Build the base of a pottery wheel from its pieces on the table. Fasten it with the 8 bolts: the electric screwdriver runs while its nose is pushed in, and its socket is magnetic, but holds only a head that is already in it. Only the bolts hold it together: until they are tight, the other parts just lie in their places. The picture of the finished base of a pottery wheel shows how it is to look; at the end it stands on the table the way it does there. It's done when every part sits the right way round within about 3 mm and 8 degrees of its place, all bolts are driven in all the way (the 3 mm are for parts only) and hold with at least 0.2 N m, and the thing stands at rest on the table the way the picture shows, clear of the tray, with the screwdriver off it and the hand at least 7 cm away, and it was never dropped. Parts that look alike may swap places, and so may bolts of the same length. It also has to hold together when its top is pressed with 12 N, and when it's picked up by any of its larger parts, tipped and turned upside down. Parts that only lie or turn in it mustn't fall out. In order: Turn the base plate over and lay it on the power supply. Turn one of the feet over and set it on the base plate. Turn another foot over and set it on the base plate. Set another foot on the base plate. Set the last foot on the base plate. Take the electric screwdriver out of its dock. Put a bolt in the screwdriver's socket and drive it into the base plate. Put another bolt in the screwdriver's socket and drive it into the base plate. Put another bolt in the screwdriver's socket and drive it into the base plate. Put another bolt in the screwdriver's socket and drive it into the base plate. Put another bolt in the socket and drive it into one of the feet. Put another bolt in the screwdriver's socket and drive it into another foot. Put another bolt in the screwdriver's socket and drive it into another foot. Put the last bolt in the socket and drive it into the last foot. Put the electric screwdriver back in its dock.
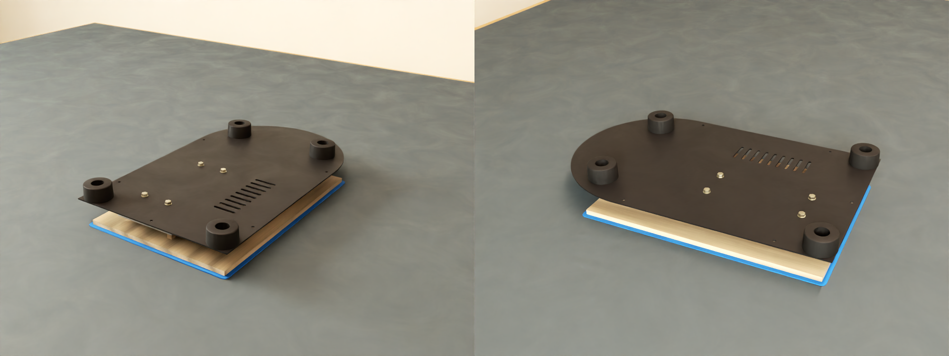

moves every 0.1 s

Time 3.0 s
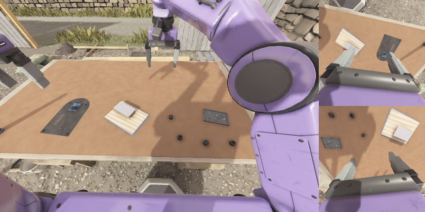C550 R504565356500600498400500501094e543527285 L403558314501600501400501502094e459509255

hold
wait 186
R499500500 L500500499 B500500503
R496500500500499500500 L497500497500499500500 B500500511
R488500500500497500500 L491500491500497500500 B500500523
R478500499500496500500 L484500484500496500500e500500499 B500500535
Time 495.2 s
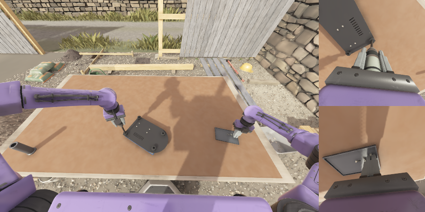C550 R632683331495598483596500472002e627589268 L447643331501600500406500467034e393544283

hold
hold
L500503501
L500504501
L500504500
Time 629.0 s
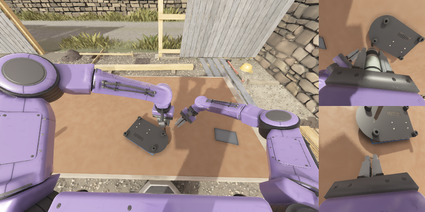C550 R531669344439575474425456550010e602584296 L508631322508600501402508518034e431539299

R503502502537463494500 L459507454496458506500e490466475
R503500502535462493500e505489497 L463508459498461505500
R502500502533460493500 L473511470499470504500
R502501502532458492500 L484514482
R503501502530455492500 L494511493
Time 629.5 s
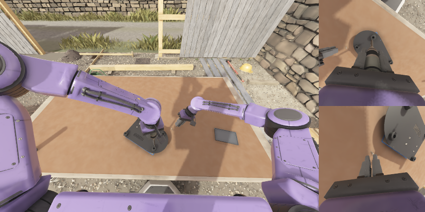C550 R532671345458590487413456478010e604581296 L496636308502600501405502469034e430529292

R503501503528453491500e499495501
R503502502525452490500
R502501502523451489500
R501500501520449489500e494498504 L499499499500500500500
R501500501518447488500
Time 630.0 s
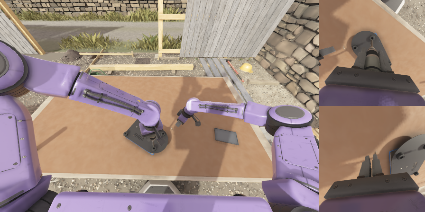C550 R534671346476597499449486415010e603578296 L495637307501600500406501467034e430529291

R500501500515446488500e493502504 L500499500
R500501500513445488500
R499502499510444489500
R498503499507443489500e488505506
R497503498504442490500 Le501499503
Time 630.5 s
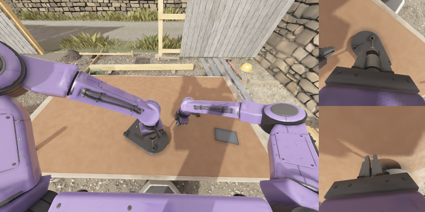C550 R534671347491600504525506403010e599579298 L495637307501600500406501467034e430528291

R497504497501442490500
R496506496499442492500
R494505497497442493500
R493506495494442495500e483511507
R492506495492442496500
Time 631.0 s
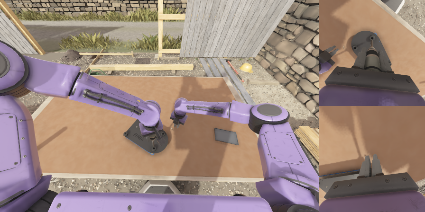C550 R532674346501600499589498455010e593583301 L495637307501600500406501467034e430529292

R491508494490443498500
R490509494489443500500e479517505
R490511494488447502500
R491512495488451502500
R493513496491464502500
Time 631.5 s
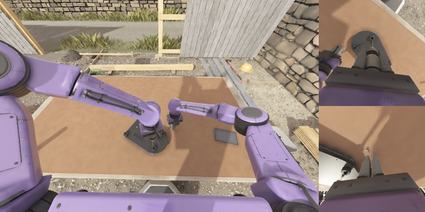C550 R528679343507599487595497532010e584590304 L495638307501600500406501467034e430529292

R496513498495479501500
R498511499
Re499507499
hold
R500500499500500500500
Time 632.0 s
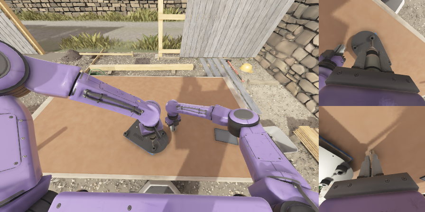C550 R526682343509598484587500549010e580593304 L495637307501600500406501467034e430529292

hold
hold
hold
hold
hold
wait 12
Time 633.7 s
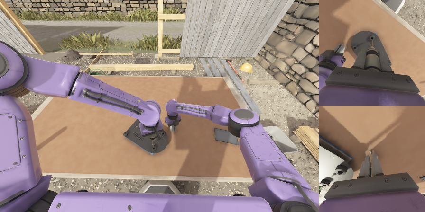C550 R526682343509598484587500549010e580593304 L495637307501600500406501467034e430529292

hold
hold
hold
hold
hold
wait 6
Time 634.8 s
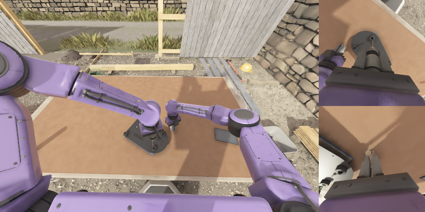C550 R526682343509598484587500549010e580593304 L495637307501600500406501467034e430529292

hold
hold
hold
hold
hold
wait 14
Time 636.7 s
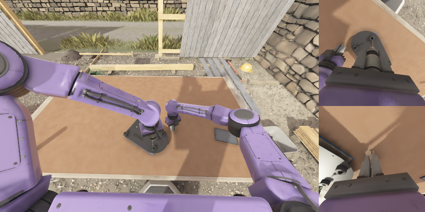C550 R526682343509598484587500549010e580593304 L495637307501600500406501467034e430529292

hold
hold
hold
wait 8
R500500500
R500502500500499500500
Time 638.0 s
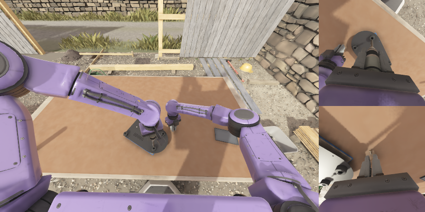C550 R526682343509598484587500549010e580593304 L495637307501600500406501467034e430529292

R500504500
R500505500500498500500
R500505500500498501500
R500506500
R500506500
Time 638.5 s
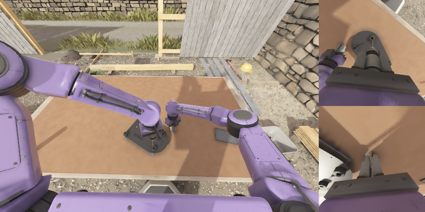C550 R526684343509598484586501551010e580594304 L495637307501600500406501467034e430529292

R500507500
R500506500
R500506500
R500500500
hold
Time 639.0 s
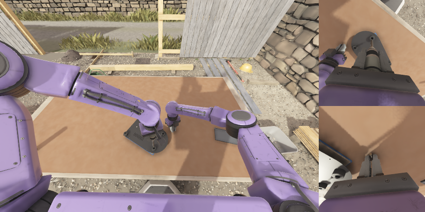C550 R526685343509598484586500551010e579595304 L495637308501600500406501467034e430529292

hold
hold
hold
hold
hold
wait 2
